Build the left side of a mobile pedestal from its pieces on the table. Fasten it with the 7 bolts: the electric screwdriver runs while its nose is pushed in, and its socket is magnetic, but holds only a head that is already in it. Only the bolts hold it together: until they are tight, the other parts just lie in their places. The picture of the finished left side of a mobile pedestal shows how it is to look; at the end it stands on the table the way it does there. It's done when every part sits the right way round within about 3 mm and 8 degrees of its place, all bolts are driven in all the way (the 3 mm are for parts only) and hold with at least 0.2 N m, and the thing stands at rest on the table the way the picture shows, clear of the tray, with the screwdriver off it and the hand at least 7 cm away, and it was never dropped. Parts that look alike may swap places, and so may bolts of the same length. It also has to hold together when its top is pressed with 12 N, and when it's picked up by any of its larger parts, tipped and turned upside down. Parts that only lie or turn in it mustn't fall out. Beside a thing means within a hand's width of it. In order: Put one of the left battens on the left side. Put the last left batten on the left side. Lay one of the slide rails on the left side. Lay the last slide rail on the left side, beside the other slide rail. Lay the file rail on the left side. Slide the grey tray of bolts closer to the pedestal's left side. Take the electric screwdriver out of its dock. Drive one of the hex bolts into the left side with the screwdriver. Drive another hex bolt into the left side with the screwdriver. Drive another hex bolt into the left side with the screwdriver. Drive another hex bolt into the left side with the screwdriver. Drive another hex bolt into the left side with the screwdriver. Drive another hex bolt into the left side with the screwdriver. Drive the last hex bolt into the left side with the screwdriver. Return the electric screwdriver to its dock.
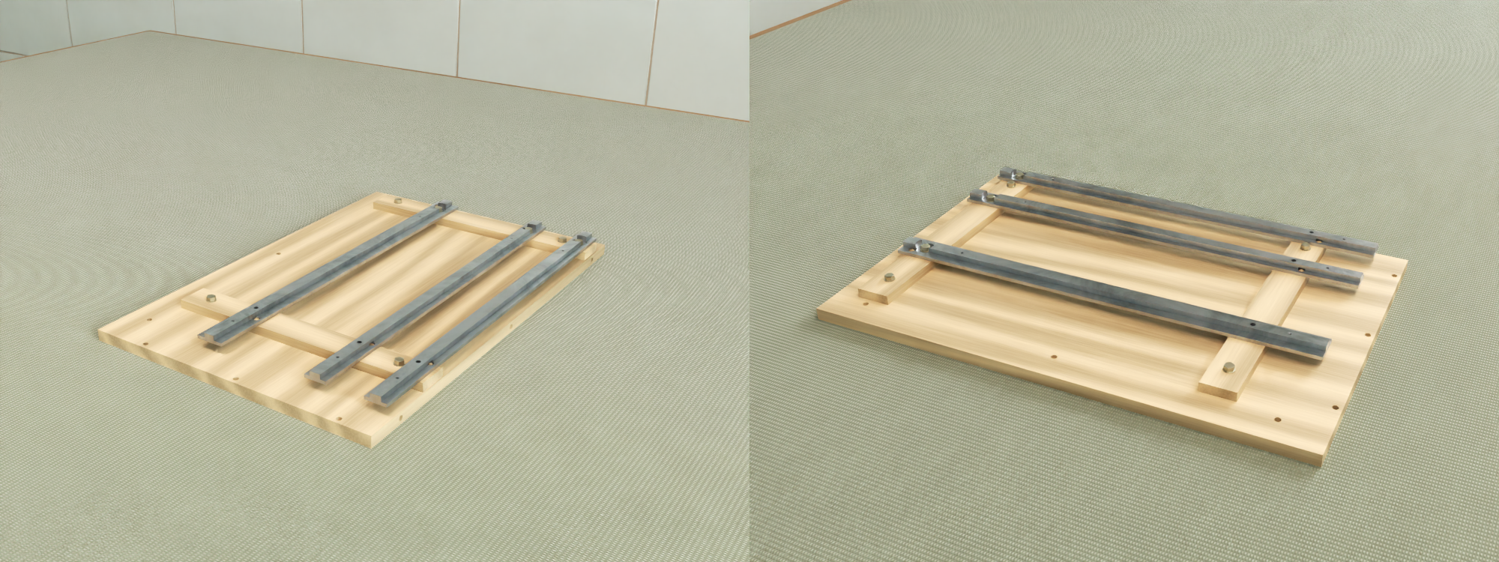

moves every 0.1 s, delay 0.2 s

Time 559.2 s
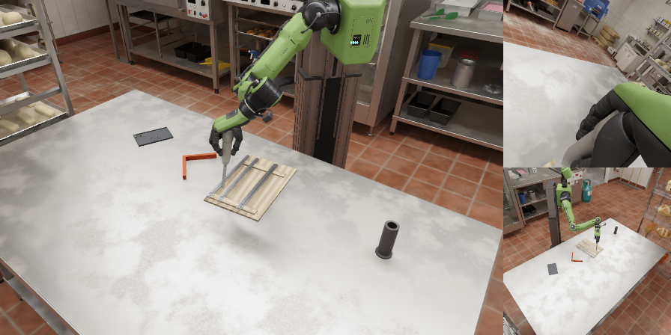C537 R467663488486599499401486499022t515520624i523556625m506557625r489543556e491644558

R487500510501504503500 B500500426
R490500509501504502500 B500500422
R492500508501503502500 B500500418
R495499506501502501500 B500500417
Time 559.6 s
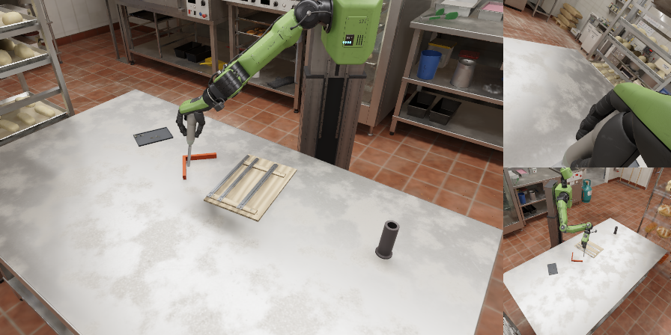C537 R437664521483598506405482525022t515520624i523556625m506557625r489543556e478642583

R497499505501502501500 B500500417
B500500418
R501499500500500500500 B500500421
R503498497500499500500 B500500425
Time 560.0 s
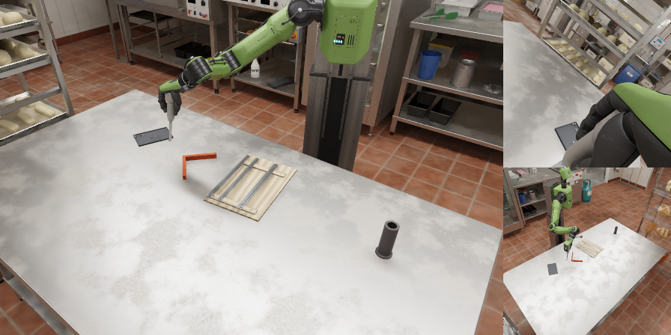C537 R417664563484598511415481550022t515520624i523556625m506557625r489543556e473642611

R504497494499498500500 B500500431
R505497491499497499500 B500500437
R506497488498496499500 B500500446
R506497485498496499500 B500500455
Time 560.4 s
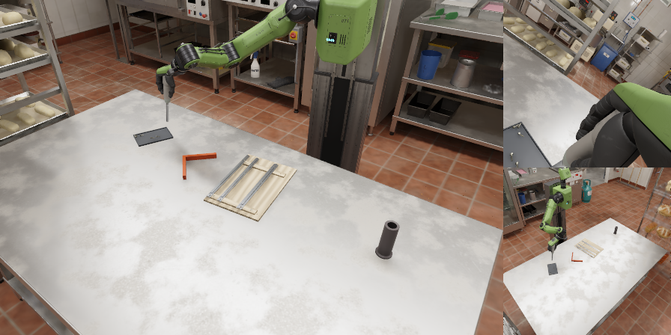C537 R410664597487598513425482564021t515520624i523556625m506557625r489543556e474642634

R506497482497495499500 B500500465
R506496481497495499500 B500500474
R507496480497494499500 B500500485
R507496479497494498500
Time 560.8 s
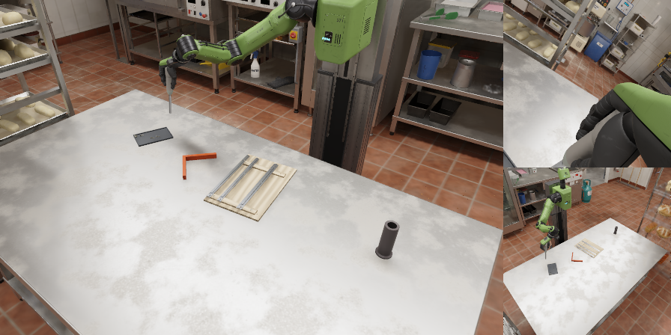C537 R411663610489599509428486568021t515520624i523556625m506557625r489543556e477644644

R505497479497494498500
R503498483497496499500
R502499490498497500500
R501499496
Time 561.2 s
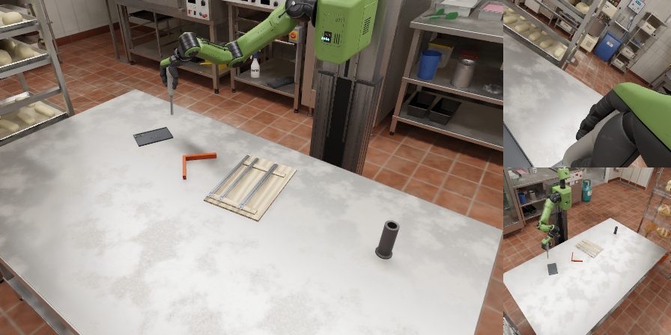C537 R413662603491599504423490563021t515520624i523556625m506557625r489543556e478646640

R501499499
hold
hold
hold
hold
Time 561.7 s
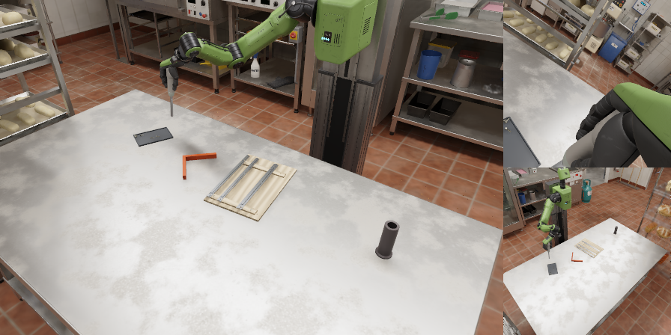C537 R413662602490599504422490562021t515520624i523556625m506557625r489543556e478646640

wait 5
R500499500
R496501498500498499500
R491503495500496499500
R486506491500494498500
R482509488500492497500
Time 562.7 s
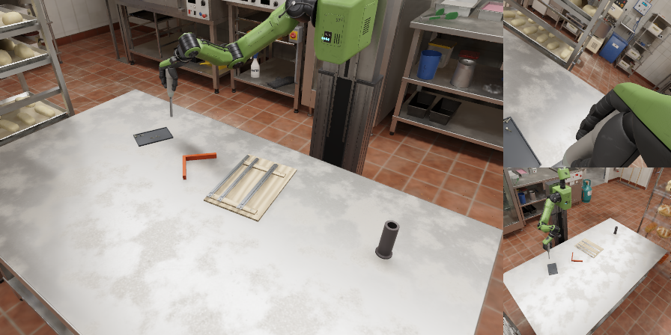C537 R411663601491600503421491560021t515520624i523556625m506557625r489543556e478646639

R475511484500489496500
R470513482500486496500
R473512483500487497500
R479509486500490498500
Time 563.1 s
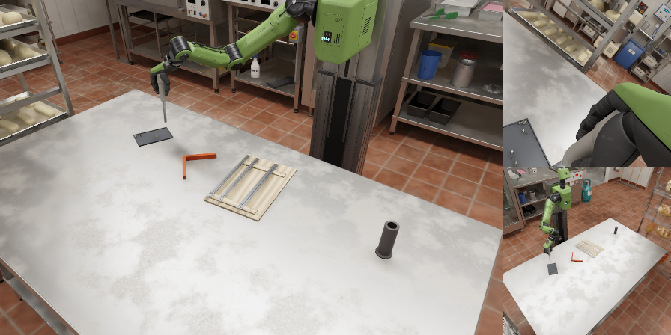C537 R401668595497600503412496547021t515520624i523556625m506557625r489543556e476645631

R485506490500493498500
R489503493500495499500
R492502494500496500500
R493502494499496500500
